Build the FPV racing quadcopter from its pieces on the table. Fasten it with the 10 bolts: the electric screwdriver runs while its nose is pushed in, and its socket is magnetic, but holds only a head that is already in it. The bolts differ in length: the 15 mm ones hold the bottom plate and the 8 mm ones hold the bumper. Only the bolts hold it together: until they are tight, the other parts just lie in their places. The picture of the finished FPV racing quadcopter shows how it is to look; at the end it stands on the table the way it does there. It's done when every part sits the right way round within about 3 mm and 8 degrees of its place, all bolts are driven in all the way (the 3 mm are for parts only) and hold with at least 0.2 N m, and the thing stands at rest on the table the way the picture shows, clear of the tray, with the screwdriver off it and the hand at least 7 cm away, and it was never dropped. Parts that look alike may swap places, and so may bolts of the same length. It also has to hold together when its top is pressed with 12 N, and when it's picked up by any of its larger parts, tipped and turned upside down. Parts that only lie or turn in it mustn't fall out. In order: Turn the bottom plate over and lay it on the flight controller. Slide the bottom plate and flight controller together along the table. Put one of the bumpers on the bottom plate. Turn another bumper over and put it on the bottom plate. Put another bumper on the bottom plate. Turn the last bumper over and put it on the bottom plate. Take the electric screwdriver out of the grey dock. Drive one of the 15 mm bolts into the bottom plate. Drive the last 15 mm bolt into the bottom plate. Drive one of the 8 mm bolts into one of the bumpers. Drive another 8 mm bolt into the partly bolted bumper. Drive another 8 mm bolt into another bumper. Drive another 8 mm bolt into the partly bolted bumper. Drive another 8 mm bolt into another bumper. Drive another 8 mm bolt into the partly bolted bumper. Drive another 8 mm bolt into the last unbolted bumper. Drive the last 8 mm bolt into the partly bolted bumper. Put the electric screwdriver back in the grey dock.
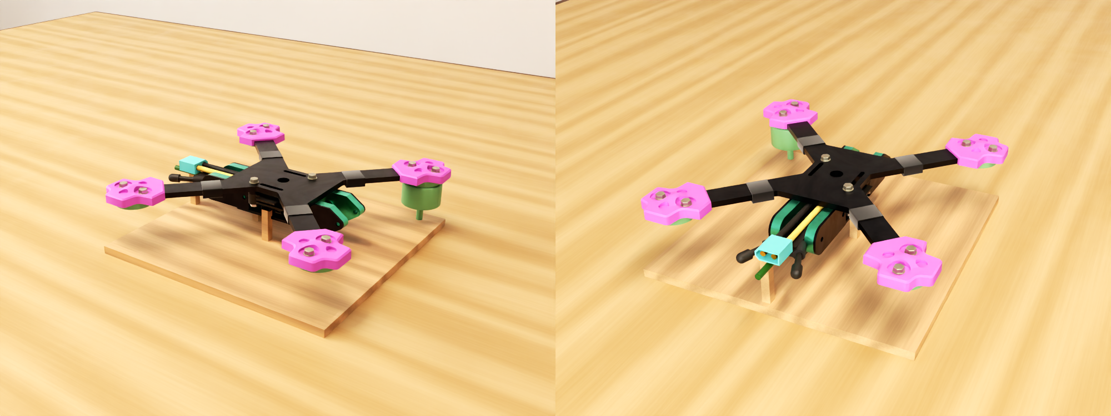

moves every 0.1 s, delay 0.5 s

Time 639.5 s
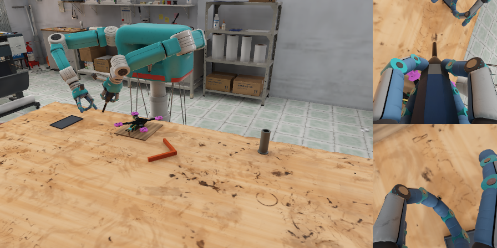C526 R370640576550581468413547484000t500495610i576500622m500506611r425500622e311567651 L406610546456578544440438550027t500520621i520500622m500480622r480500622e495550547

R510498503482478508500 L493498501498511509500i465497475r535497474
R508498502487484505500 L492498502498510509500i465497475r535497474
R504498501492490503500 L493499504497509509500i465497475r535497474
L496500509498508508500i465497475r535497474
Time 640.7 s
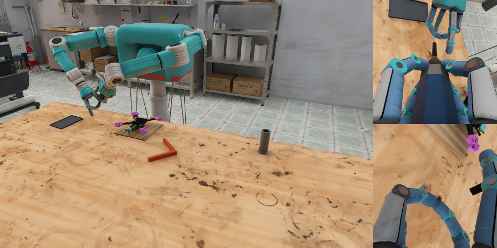C526 R380639578557574464447500415000t500495610i575500622m500506611r425500622e311571652 L399612552452567556487431571027t500520621i520500622m500480622r480500622e490561549

Li465497475r535497474
R500498501 Li465497475r535497474
Li465497475r535497474
Li465497475r535497474
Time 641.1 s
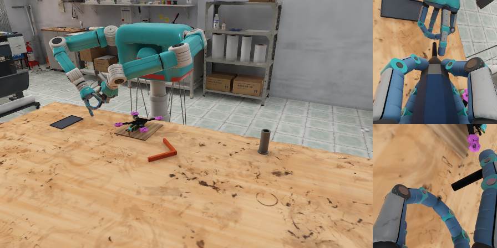C526 R380639578557574465447500415000t500495610i575500622m500506611r425500622e311571652 L400614557452567556487431572027t500520621i520500622m500480622r480500622e493561548

Li465497475r535497474
Li465497475r535497474
Li465497475r535497474
Li465497475r535497474
Li465497475r535497474
Li465497475r535497474
Li465497475r535497474
Li465497475r535497474
Li465497475r535497474
Li465497475r535497474
Li465497475r535497474
Li465497475r535497474
Li465497475r535497474
Li465497475r535497474
R503498499m500488490 Li465497475r535497474
R506496496 Li465497475r535497474
R508495494 Li465497475r535497474
R508496494 Li465497475r535497474
R505495496 Li465497475r535497474
Li465497475r535497474
R501496500 Li465497475r535497474
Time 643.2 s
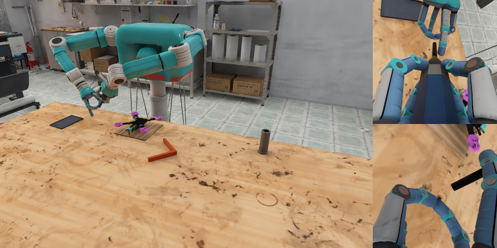C526 R380639578557574465447500415000t500495610i575500622m500506611r425500622e311571652 L400614557452567556487431571027t500520621i520500622m500480622r480500622e493561548

R501497500 Li465497475r535497474
Li465497475r535497474
R501498500 Li465497475r535497474
Li465497475r535497474
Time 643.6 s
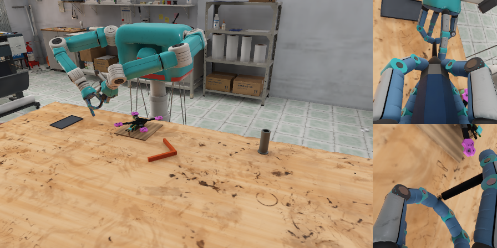C526 R383638576557574465447500415000t500495610i575500622m500506611r425500622e312571649 L400614557452567556487431571027t500520621i520500622m500480622r480500622e493561548

Li465497475r535497474
Li465497475r535497474
Li465497475r535497474
Li465497475r535497474
Li465497475r535497474
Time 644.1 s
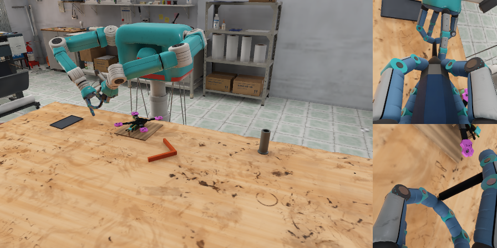C526 R383637575557574465447500415000t500495610i576500622m500506611r425500622e313571648 L400614557452567556487431571027t500520621i520500621m500480622r480500622e493561548

Li465497475r535497474
Li465497475r535497474
Li465497475r535497474
Li465497475r535497474
Rt500510491m500487490 Li465497475r535497474
Rt500514485i501500500m500480481r499500499 L500499502i465497475r535497474
Rt500516483m500477477 Li465497475r535497474
Rt500517482 Li465497475r535497474
Ri499500500m500476476 L500499502i465497475r535497474
Ri499500500r501500500 L500499502507490491500i465497475m501536474r535497474
L500499503517476480500i465497475r535497474
L500498503524467473500i465497475r535497474
L500498502526464470500i465497475r535497474e495485501
L500498502526464469500i465497475m501536474r535497474
L499498502526464469500i465497475r535497474
L500499502526464470500i465497475r535497474
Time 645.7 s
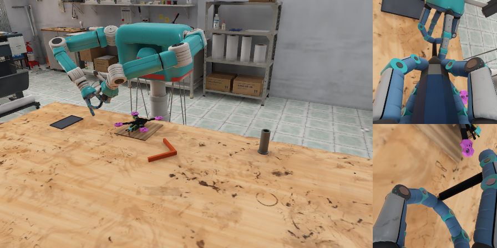C526 R383637575557575465447500415000t500495610i575500622m500506612r425500621e312571649 L400614557452567556466427559027t500520621i520500621m500480622r480500622e492560548

Rm500476475 L500498502525464471500i465497475r535497474
R501500501t500514488m500478477 L500497500524465471500i465497475r535497474e493484503
Re500502500 L500496500524466472500i465497475r535497474
Rt500514487 L500497501510486488500i465497475r535497474
